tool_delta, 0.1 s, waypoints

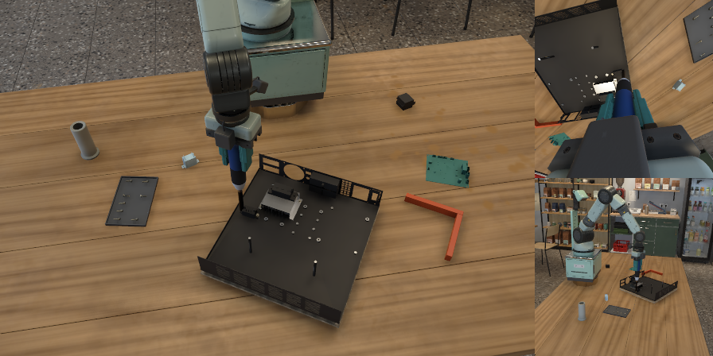R -77 693 633, 0 100 1, -92 -1 40, 32. Camera 892, -2 76 64, 100 2 0

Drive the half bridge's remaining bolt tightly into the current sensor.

R502502501501499499490
